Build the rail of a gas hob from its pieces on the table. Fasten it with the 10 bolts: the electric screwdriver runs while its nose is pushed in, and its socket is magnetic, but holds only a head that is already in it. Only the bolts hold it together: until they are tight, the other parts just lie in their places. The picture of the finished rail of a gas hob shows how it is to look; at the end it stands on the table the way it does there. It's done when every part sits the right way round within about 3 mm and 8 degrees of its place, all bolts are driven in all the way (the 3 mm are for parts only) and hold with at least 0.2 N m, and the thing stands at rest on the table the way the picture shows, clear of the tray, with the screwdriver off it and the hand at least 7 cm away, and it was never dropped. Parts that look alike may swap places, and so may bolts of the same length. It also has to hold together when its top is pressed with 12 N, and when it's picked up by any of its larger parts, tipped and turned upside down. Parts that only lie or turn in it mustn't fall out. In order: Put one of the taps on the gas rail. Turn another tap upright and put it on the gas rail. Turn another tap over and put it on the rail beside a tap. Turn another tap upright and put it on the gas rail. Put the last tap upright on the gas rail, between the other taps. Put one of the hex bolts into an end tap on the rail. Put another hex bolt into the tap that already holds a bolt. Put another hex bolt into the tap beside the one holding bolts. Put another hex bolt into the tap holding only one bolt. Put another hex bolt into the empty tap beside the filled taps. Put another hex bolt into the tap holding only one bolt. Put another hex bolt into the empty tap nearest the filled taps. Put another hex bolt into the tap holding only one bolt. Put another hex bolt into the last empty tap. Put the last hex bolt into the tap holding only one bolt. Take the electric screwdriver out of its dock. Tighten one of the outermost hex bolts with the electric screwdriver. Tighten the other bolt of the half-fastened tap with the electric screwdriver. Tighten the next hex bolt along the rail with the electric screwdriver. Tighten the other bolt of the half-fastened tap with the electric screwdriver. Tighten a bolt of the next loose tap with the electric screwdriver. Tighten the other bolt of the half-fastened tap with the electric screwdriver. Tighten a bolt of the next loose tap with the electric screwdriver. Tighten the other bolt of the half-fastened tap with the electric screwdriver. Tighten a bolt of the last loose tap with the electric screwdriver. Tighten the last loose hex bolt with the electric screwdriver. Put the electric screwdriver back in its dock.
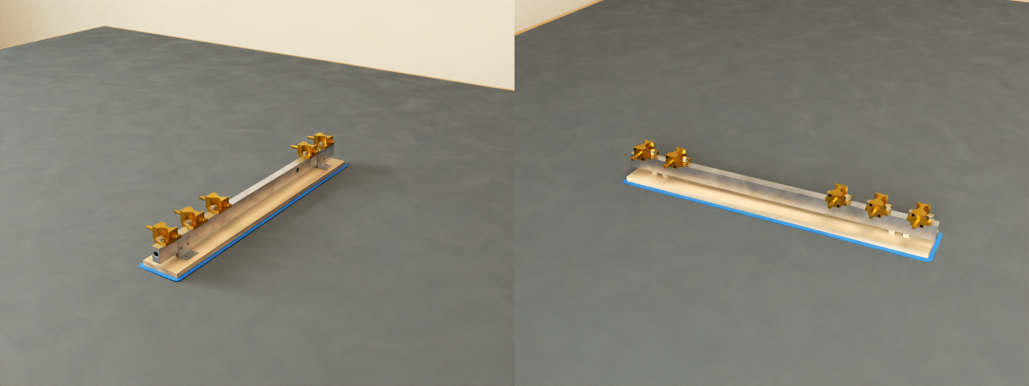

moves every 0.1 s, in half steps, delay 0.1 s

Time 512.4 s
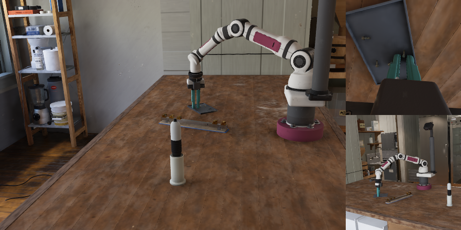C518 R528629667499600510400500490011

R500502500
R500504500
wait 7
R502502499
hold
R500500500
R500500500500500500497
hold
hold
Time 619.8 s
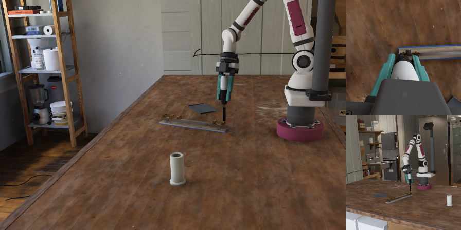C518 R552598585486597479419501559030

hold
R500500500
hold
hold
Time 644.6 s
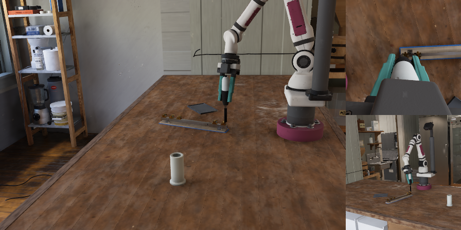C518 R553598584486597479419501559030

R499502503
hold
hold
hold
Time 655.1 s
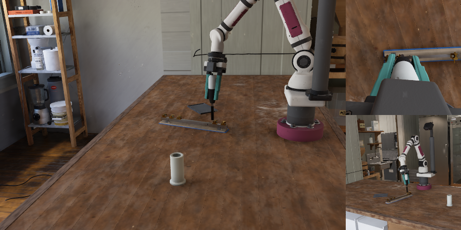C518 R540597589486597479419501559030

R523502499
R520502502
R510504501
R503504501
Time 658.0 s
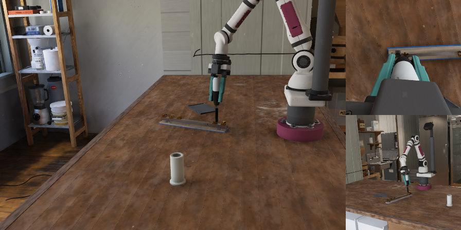C518 R544600589486597479419501559030

hold
hold
hold
hold
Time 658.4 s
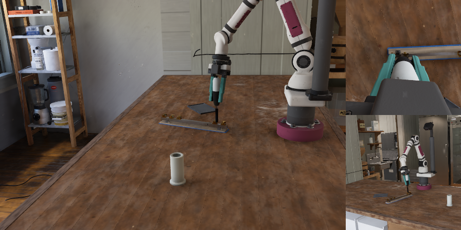C518 R544600589486597479419501559030

hold
R501498502
R501500502
R501502502
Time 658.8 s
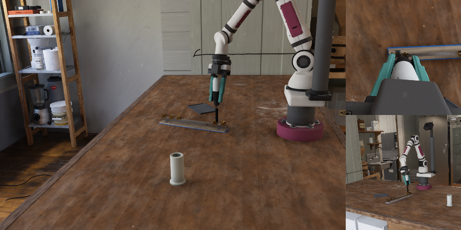C518 R544600589486597479419501559030

hold
hold
hold
hold
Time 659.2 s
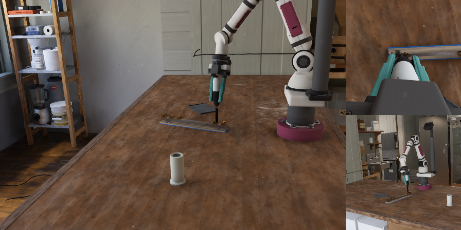C518 R544600589486597479419501559030

hold
hold
hold
hold
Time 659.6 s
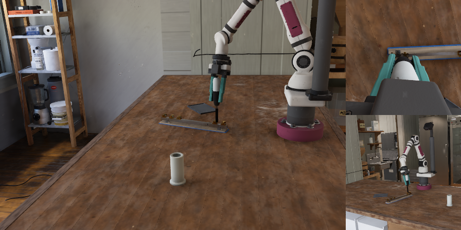C518 R544600589486597479419501559030

hold
hold
R500504500
hold
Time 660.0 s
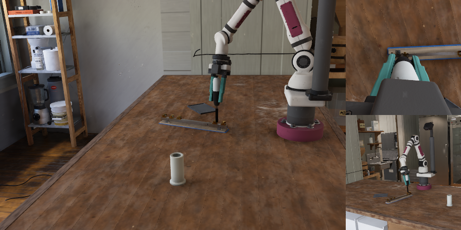C518 R544600589486597479419501559030

R500506500
R500506500
R500506500
R500506500
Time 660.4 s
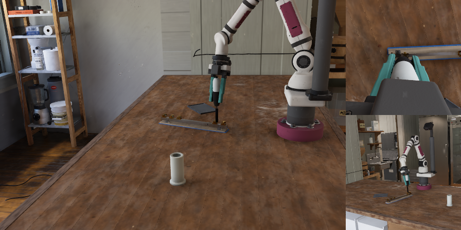C518 R544600589486597479419501559030

R500508500
hold
hold
R500506500
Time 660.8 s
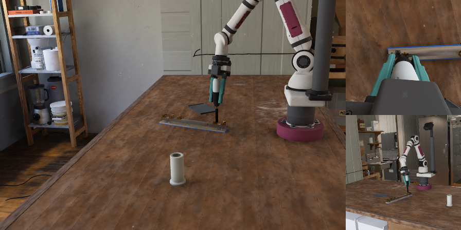C518 R544601589486597479419501559030

R500508500
hold
hold
R500508500
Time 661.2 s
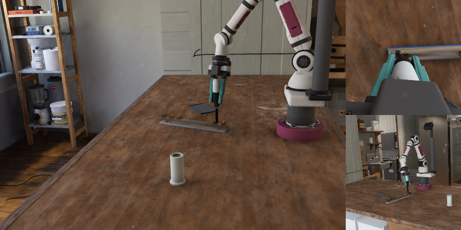C518 R544601589486597479419501559030

hold
hold
hold
R500508500
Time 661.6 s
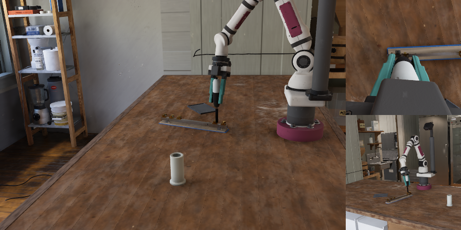C518 R544601589486597479419501559030

hold
hold
R502508499
hold
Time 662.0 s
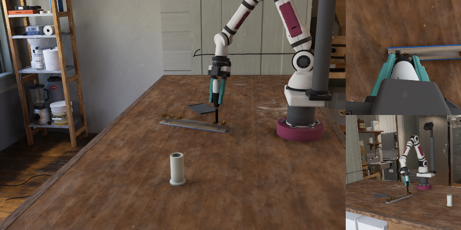C518 R544601589486597479419501559030

R500508500
R500508500
hold
hold
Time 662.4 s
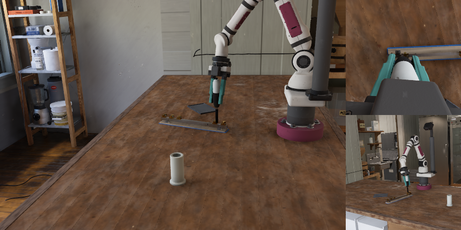C518 R544602589486597479419501559030

R500508500
hold
R500508500
hold
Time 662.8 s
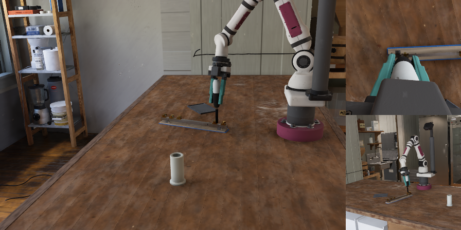C518 R544602589486597479419501559030

hold
R500510500
hold
R500508500
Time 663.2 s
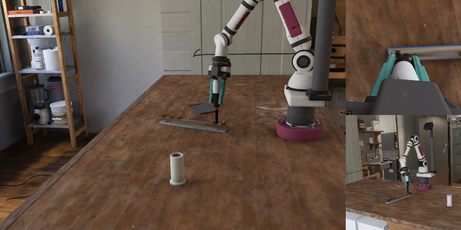C518 R544602589486597479419501559030

hold
hold
hold
hold
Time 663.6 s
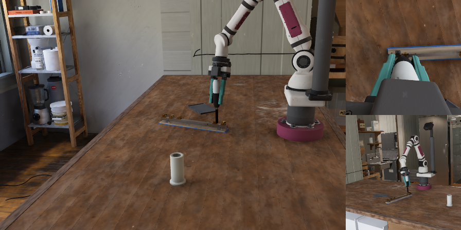C518 R544602589486597479419501559030

hold
hold
hold
R500506500
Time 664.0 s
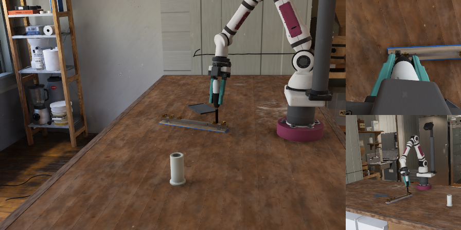C518 R544602589486597479419501559030

R500504500
R500502500
R502502499502496499500
R502502499502494499500
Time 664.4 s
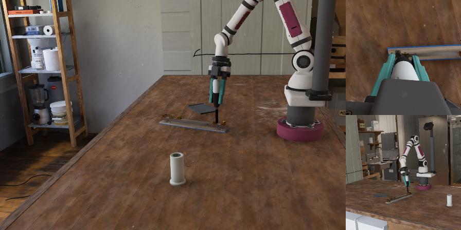C518 R544601589486597479419501558030

R502502499500492500500
R502500499500494500500
R502500499
R502500499
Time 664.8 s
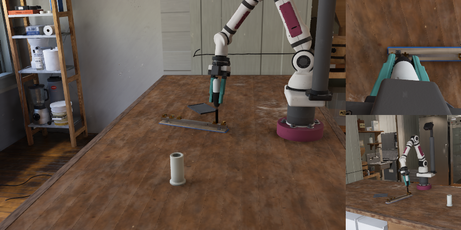C518 R545601589487597479416501555030

R503498501
R503494501
R501492502
R500490500
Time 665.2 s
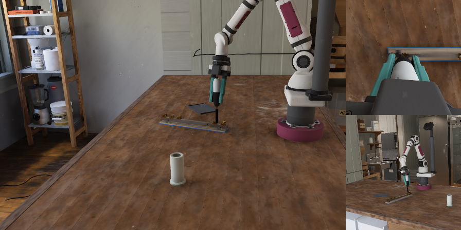C518 R545600589486597479416500555030

R498494501502506499500
R498498501500510500500
hold
R500498500
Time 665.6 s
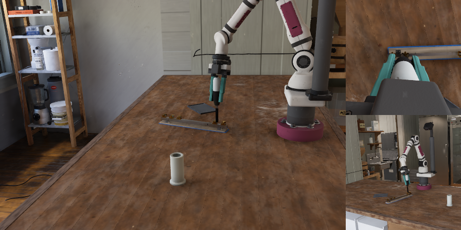C518 R545600589486597479419501558030

hold
hold
hold
hold
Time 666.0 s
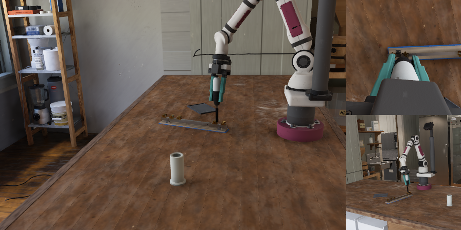C518 R545599589486597479419501558030

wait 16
R500496500
R500490500
R501488502
R501490502
R495494503
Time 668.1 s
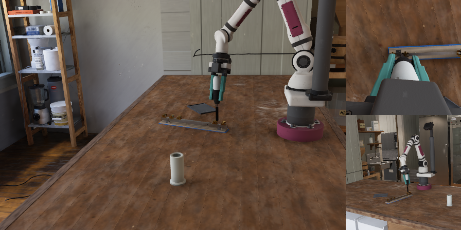C518 R545598589486597479419501558030

R489494505
R485496507
R486500509
R488502508
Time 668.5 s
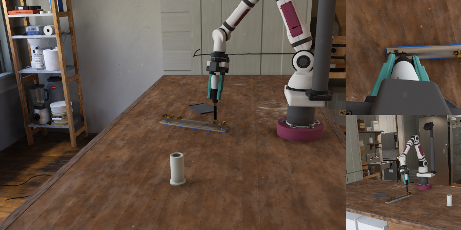C518 R542597590486597479419501558030

R495504503
hold
R500500500
hold
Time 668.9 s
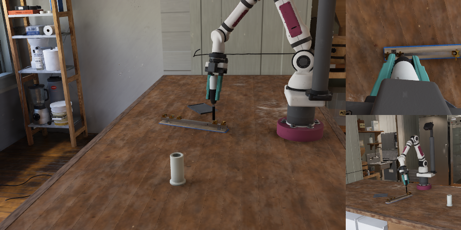C518 R541598591486597479419501558030

hold
hold
hold
R497498502
R496498500
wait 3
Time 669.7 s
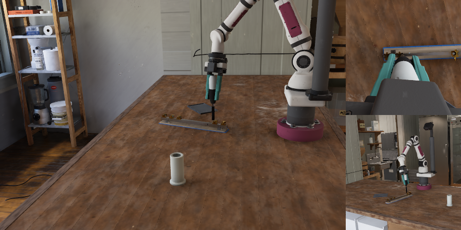C518 R541598591486597479419501558030

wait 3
R500500500
hold
R500500500
R500500500
R500502500
hold
R500500500
R500500500
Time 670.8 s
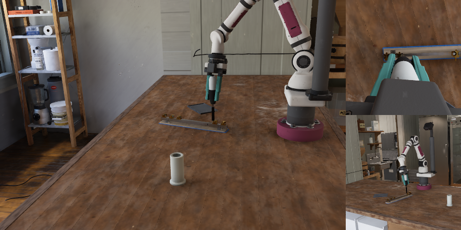C518 R541599591486597479419501558030

hold
hold
R501500502
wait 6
R500500500
R500502500
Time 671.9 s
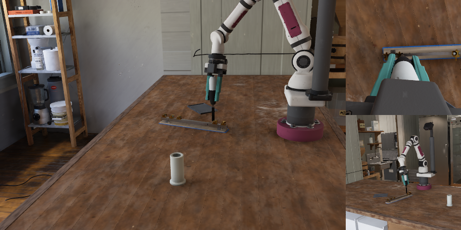C518 R541599591486597479419501558030

R500502500
hold
hold
hold
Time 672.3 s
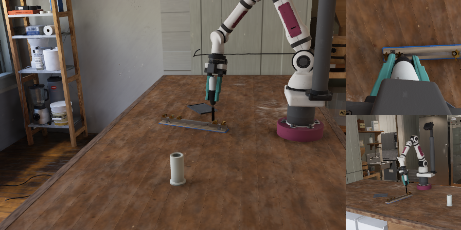C518 R541599591486597479419501558030

hold
hold
hold
hold
